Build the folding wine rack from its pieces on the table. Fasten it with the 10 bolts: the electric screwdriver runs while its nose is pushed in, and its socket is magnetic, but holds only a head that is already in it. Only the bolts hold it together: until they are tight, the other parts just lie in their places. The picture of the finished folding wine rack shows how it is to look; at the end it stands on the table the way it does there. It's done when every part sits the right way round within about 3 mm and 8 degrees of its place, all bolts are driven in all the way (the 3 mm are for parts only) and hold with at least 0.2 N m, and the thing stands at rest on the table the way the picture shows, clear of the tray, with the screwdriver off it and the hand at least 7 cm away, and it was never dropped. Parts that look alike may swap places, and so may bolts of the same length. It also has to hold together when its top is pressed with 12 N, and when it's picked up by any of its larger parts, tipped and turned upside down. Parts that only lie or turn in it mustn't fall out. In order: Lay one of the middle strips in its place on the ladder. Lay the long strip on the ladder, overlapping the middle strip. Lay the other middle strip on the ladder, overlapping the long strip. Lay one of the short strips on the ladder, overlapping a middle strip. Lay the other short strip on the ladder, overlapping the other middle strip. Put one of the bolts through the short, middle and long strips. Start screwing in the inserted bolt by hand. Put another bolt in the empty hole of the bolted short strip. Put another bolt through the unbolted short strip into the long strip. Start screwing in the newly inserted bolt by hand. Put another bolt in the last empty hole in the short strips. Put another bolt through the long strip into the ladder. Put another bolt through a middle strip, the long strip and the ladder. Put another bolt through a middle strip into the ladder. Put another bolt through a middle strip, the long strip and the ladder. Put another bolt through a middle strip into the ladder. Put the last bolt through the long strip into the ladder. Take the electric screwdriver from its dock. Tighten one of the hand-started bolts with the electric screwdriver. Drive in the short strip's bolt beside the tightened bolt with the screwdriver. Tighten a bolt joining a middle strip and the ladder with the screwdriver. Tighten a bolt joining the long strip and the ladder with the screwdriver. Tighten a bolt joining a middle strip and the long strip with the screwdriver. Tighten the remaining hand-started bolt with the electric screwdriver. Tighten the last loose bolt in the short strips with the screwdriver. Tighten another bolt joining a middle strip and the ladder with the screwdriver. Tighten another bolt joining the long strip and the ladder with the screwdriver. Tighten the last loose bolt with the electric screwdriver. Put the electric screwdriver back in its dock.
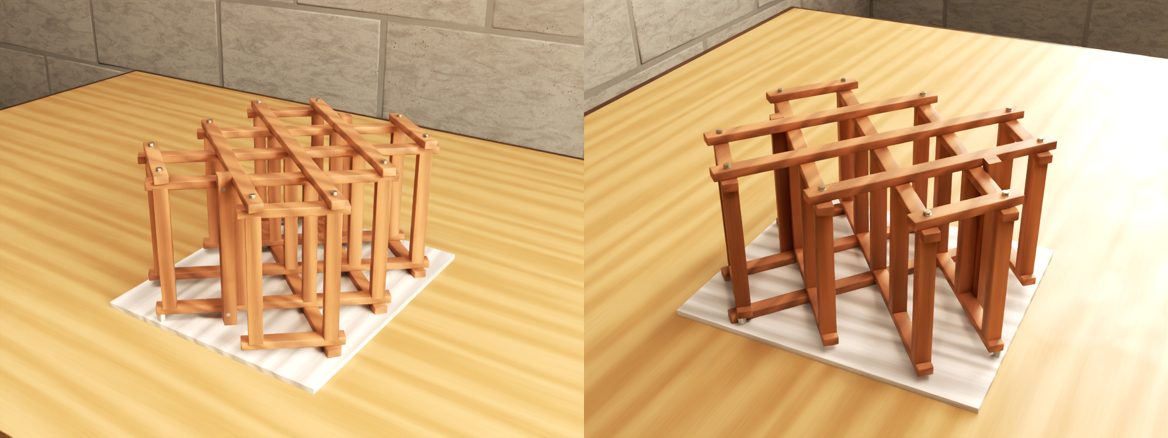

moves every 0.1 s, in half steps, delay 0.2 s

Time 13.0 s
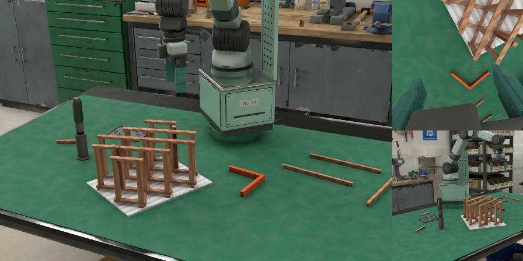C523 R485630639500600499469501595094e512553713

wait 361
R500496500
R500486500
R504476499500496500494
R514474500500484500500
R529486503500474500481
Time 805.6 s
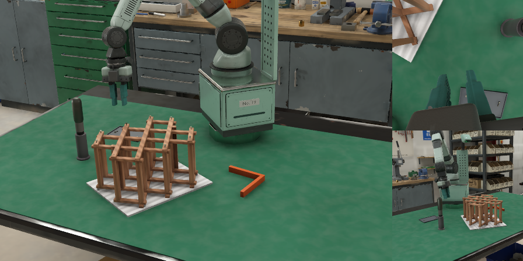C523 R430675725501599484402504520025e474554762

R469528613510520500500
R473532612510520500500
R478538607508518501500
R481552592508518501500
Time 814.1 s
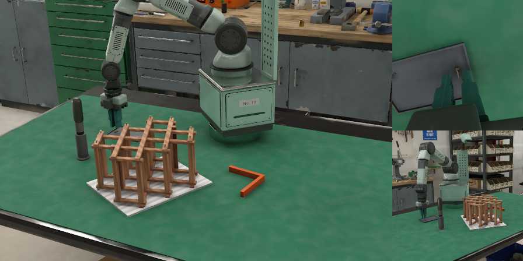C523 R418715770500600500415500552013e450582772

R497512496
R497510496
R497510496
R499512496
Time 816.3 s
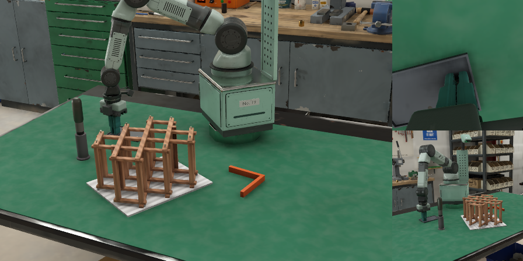C523 R417720768500600500415500552006e448586772

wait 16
R500498500
R500490500500502500500
R502486500500510500500
R502488500500520500500
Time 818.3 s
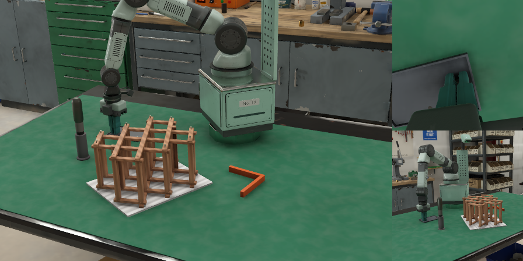C523 R417720768499600500415500552006e448586772

R504494499500526500500
R504500499500528500500
R504504497500526500500
R502510498500518500500
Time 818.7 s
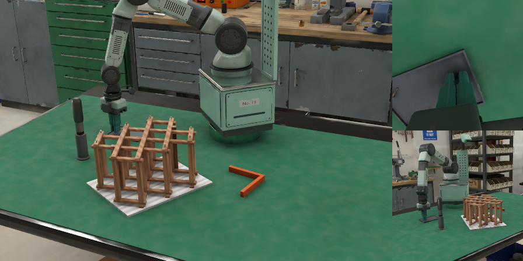C523 R418718768499600500425500566006e449584771

R502512500500510500500
R500510502
R500504500
R500502500
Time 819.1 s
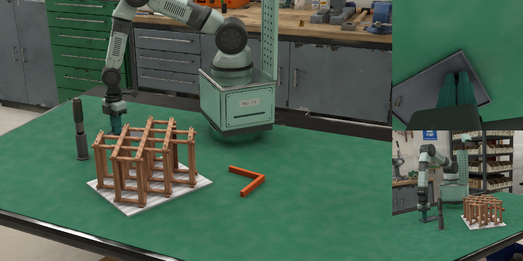C523 R418720768499600500431500573006e448586770

R500500500500500500514
R500500500500500500507
hold
hold
hold
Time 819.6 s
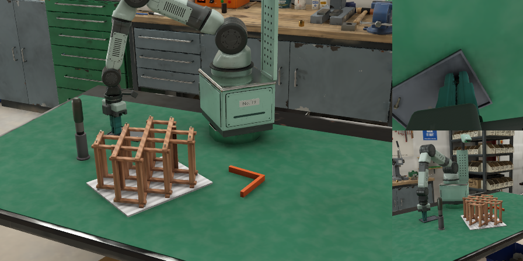C523 R418720768499600500431500573013e448586770

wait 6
R500498500
R500488500
R500482500503500495504
R502482502508502488500
R503488504515502483507
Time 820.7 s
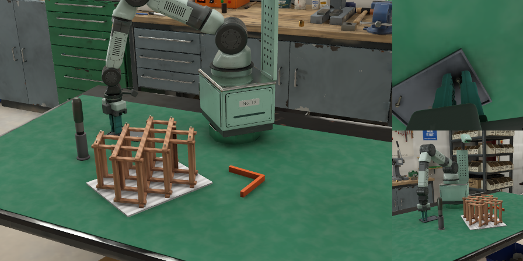C523 R418718768500600501431500573013e449584769

R503492504523504478500
R503496504526504473505
R502496502525504471500
R502498502525504471500
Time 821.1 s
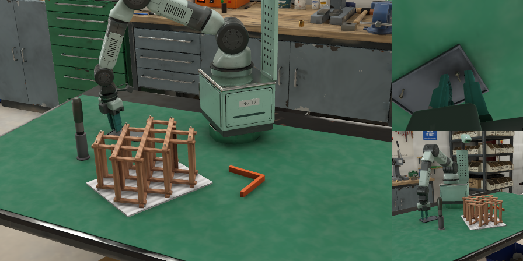C523 R419716768513598512433500574025e448585762

R502498502524504472500
R503498504524504472500
R502496502525504471500
R500496500525502471500
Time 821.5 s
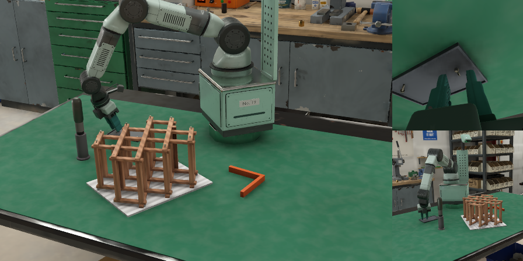C523 R419716769536589530436500576025e445597750

R500496500524502472500
R502496500524504472500
R502494500523504470500
R500494498524504472500
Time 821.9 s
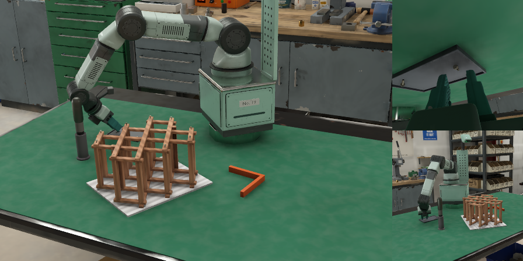C523 R419715769553573543437500578025e442611744

R500496500520504474500
R502498502517502479500
R502502502512502486500
R500506500507500491500
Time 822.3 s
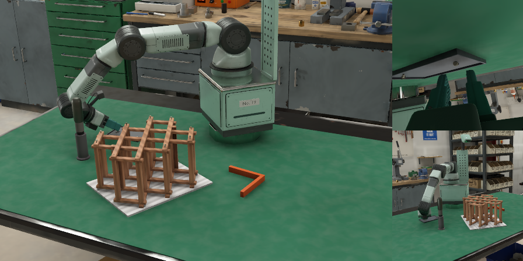C523 R419714769566555551439499579025e442628743

R500504502
hold
hold
hold
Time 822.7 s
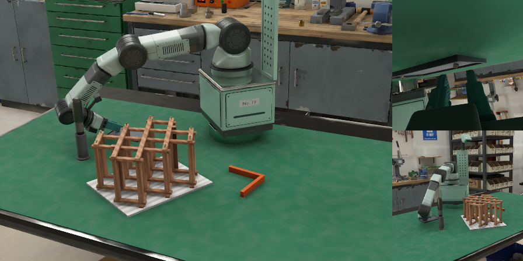C523 R419714769568551552439500579025e442633743

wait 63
R500500500500500500488
R500502500
R500506500500496500500
R500510500
R500512500500496500500
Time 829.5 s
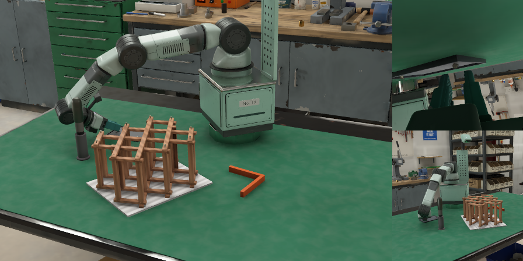C523 R419715769568551553439500579013e442633743

R500512500
hold
R500506500
hold
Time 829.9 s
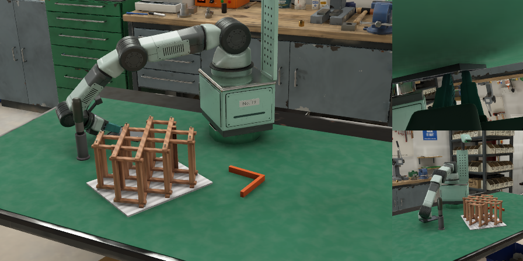C523 R420717769567551554437500578013e442634742

R500502500500500500487
hold
hold
R500500500
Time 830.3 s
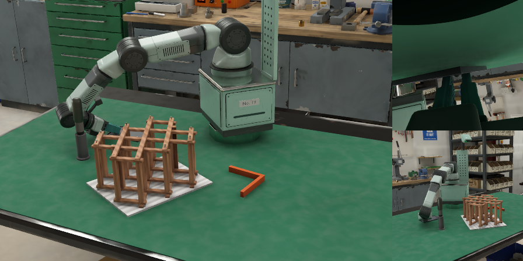C523 R419717769567551554437500578012e442635742

hold
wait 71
R500492500
R500480500
R500460498497502505500
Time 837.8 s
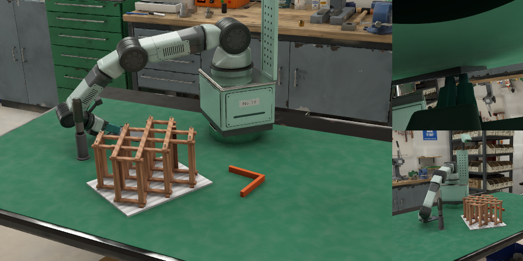C523 R420717769567551554437500578006e442634742

R500438498495506507500
R499416492492508512500
R500404488488510514500
R500402474487512517500
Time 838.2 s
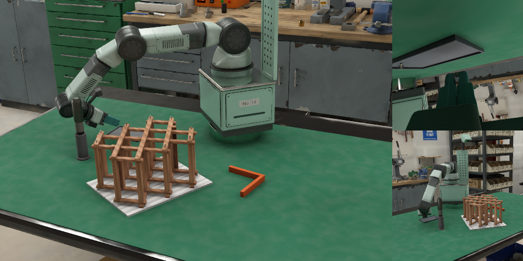C523 R420707769566555551439499579006e442625742

R499400462485514519500
R500416439485516521500
R498430419484518523500
R499448401484516525500
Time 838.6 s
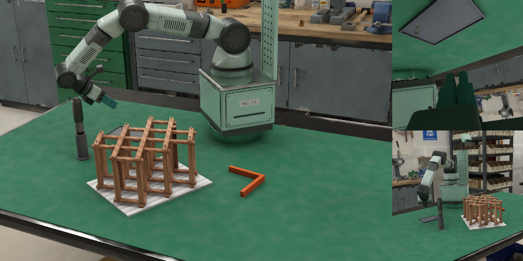C523 R420685760561569538448500585006e447595743

R500464394484516525500
R503472388484516523500
R503474388486516523500
R505476388486516525500
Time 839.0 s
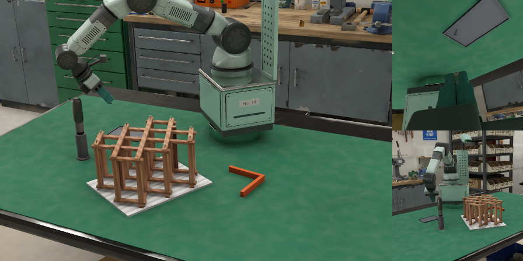C523 R420677742553582524457501590006e453584740

R507480389486516525500
R509482387486516527500
R510484391486514527500
R512484390486514525500
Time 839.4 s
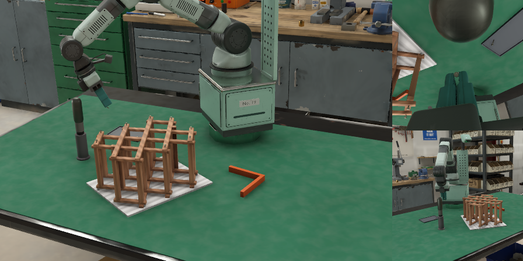C523 R421672715537593509468504595006e463573733

R513486388488514526500
R514488390490514526500
R517490387488514526500
R519490389488514526500
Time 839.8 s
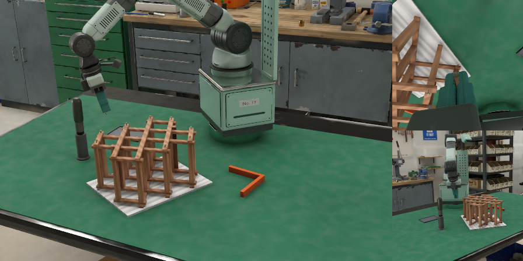C523 R424670695522598499475507597006e470568728

R520492393491514528500
R524494390491514528500
R524498392491514528500
R524498394493514528500
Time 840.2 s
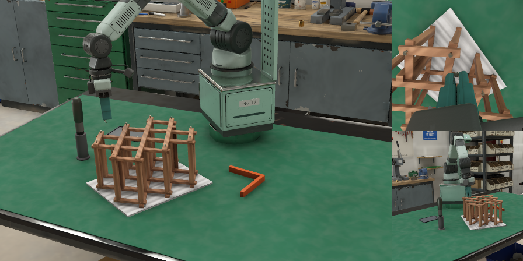C523 R429668669500599489485511598006e482565717

R530500391493514528500
R529502398493512528500
R531504399495512529500
R529506410495512527500
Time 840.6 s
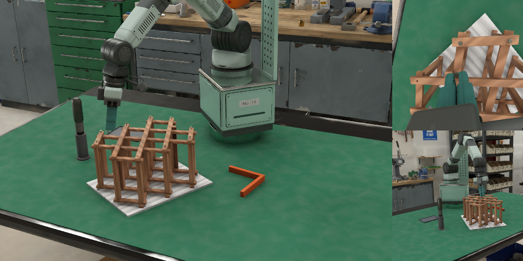C523 R434667650482597485492513599006e491566708

R529508418494512525500
R515512447497508517500
R506520475
R499516496498500502500
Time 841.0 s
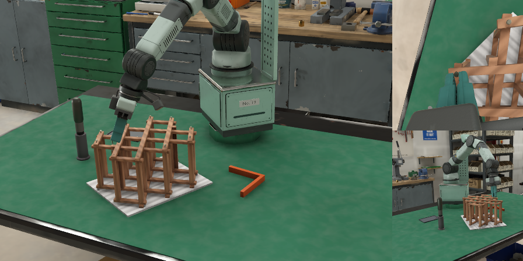C523 R440669631462591484498516599006e508574693

hold
hold
hold
hold
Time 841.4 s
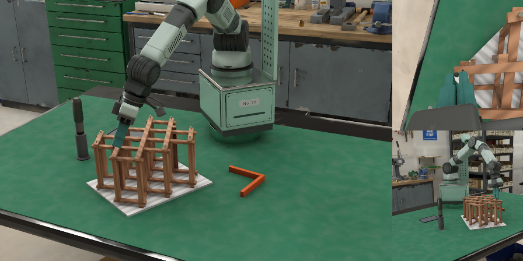C523 R440671630462591483498517599006e508575692

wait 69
R500504500
R498512502500500498500
R499518504
R499518504500500498500
R500516502
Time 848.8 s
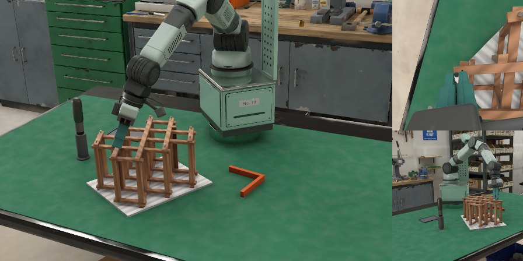C523 R440673630462591483498517599006e507576692

R500510500
hold
hold
hold
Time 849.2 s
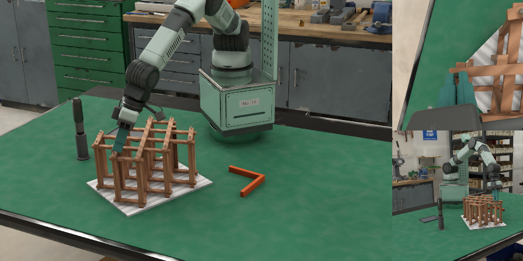C523 R440676631463591483498517599006e507577691

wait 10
R500502500
R500504500
R500506500
R500506500
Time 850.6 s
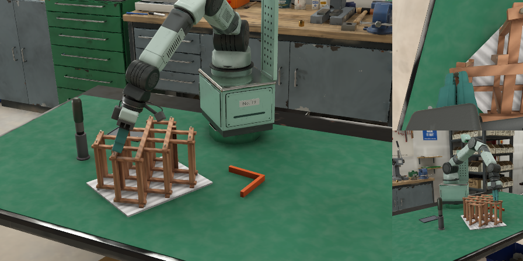C523 R440676631463591483498517598006e507577691

R500508500
R500508500
hold
hold
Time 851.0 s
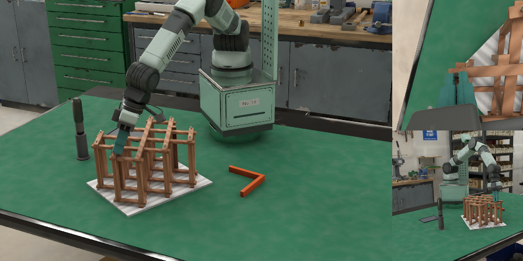C523 R440677631463591483498517598006e507578691

hold
hold
hold
hold
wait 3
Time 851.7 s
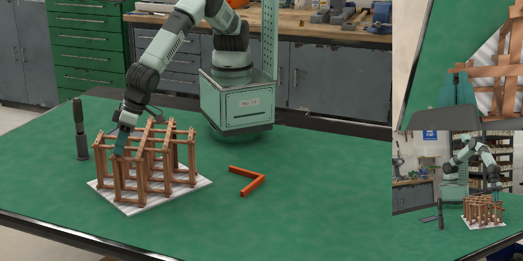C523 R440677631463591483498517598006e506578691

hold
hold
hold
hold
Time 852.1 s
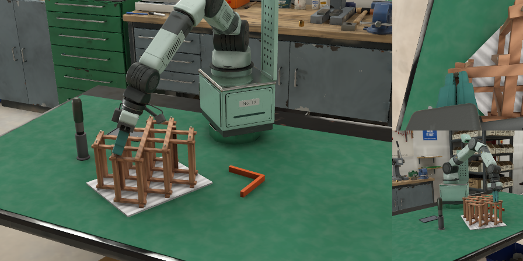C523 R440677631463591483498517598006e506578691

R500500500500500500515
R500500500500500500510
hold
hold
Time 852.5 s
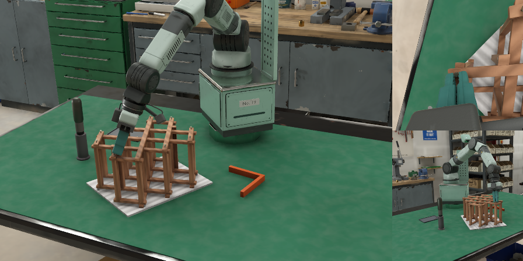C523 R440677631463591483498517598007e506578691

hold
hold
hold
hold
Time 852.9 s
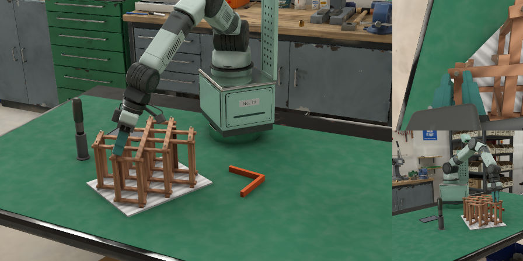C523 R440677631463591483498517598016e506578691

hold
hold
hold
hold
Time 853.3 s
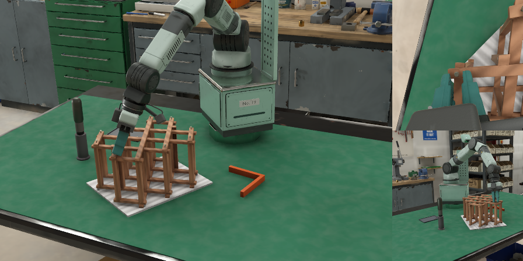C523 R440677631463591483498517598016e506578691

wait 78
R500492500
R500482502500500500504
R496474515502492498500
R493472532503482495512
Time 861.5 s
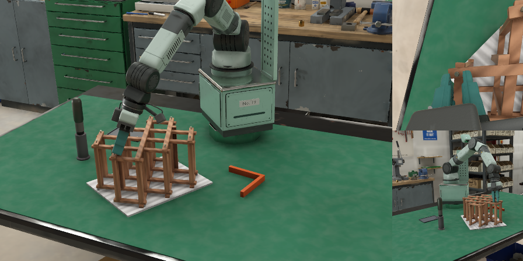C523 R440676631463591483498517598016e507578691

R488474559503474493500
R488484581505468493507
R484490598505464493500
R484492606507462493504
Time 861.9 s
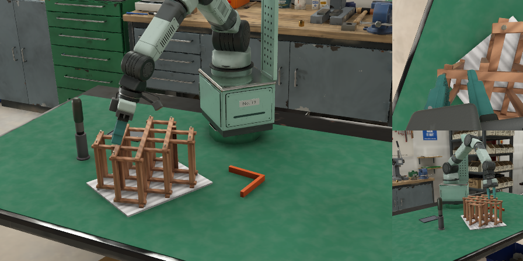C523 R438671642469593480482515597035e500567702

R484494608507462493500
R486498608507462493500
R490502609507464493500
R492506609507464495500
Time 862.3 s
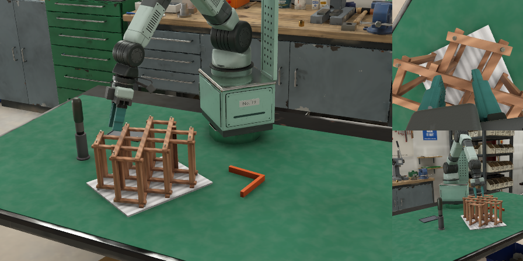C523 R435670661478595477460512591039e491560715

R494508607509464494500
R494510607509462494504
R497512610509462494500
R501514611510462496500
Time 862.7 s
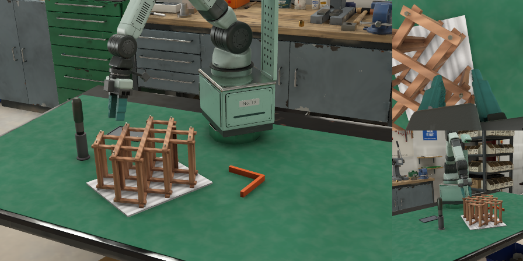C523 R433671684487597478438509578039e482555733

R503516611510464496497
R504516607510464496500
R505520611510462498500
R506522606508462501500
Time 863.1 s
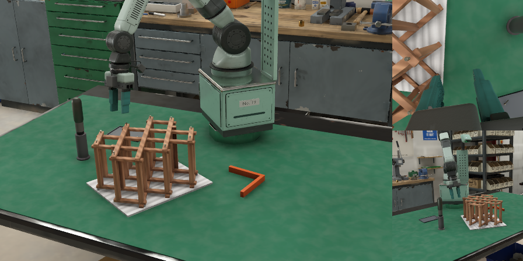C523 R433675710496598483417506556040e476554752

R510526606508464501500
R512528604510464500500
R514532605510464500500
R514536603510464500500
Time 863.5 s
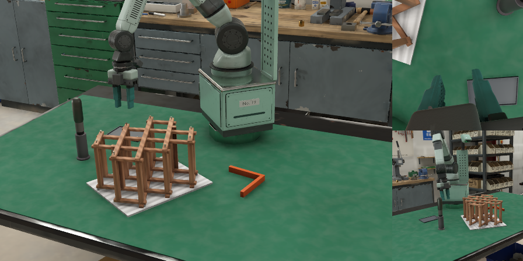C523 R435680732499599489405503532040e474554763

R511550589508466501500
R511568577508466501500
R508582556509472503500
R504588536507476503500
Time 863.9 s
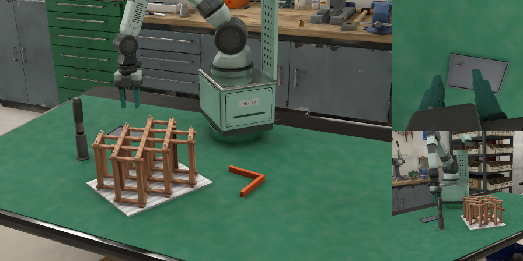C523 R437690751501600495400501507040e469559771

R503588518506480501500
R502580510504486501500
R499562504502492502500
R498540502502496502500
